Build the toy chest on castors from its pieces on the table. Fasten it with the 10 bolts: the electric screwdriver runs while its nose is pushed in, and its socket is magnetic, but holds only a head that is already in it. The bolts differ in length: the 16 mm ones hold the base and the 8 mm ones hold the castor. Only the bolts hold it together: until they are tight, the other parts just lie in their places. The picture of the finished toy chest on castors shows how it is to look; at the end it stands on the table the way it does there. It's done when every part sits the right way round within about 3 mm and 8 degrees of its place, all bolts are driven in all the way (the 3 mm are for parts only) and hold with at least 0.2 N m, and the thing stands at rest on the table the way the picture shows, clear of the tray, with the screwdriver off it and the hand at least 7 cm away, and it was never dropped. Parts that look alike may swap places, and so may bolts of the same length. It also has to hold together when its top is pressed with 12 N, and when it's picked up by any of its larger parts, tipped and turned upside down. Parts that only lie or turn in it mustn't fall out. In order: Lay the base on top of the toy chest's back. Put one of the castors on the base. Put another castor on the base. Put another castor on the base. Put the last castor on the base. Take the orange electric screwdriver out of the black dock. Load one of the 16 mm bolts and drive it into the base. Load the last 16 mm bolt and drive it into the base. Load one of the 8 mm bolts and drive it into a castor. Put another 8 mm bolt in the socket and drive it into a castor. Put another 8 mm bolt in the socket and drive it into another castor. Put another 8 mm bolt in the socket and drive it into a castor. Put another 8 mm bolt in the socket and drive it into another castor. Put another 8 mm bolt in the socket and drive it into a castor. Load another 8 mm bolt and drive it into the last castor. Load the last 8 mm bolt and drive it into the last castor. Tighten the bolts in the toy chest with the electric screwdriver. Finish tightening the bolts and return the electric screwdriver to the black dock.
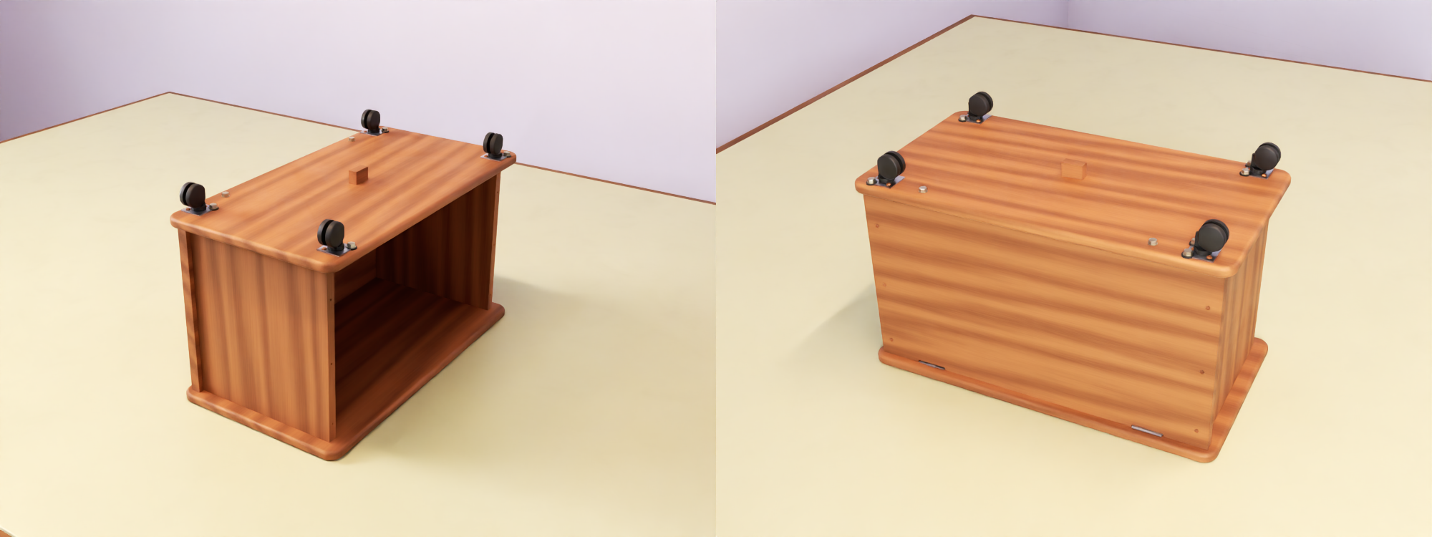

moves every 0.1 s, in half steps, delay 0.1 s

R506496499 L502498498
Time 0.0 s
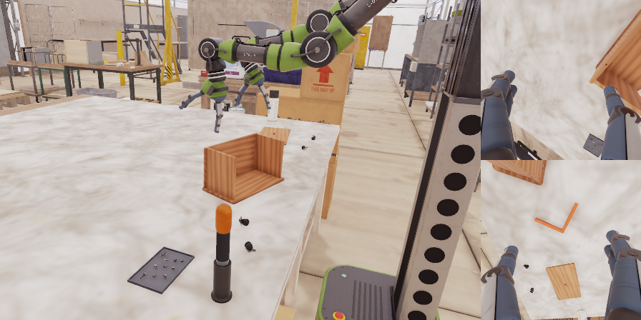C522 R519582630500600500406500534126t500425646i512574647m488574647e582495615 L469578548455588517582548470126t500575645i512426647m488426647e561515514

hold
hold
hold
hold
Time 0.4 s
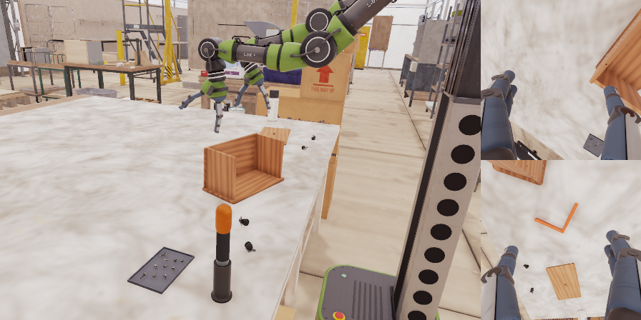C522 R519582630500600500406500534126t500425646i512574647m488574647e581494616 L469578548455588517582548470126t500575645i512426647m488426647e561515514

hold
hold
R509496498 L504498501
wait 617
B499497501
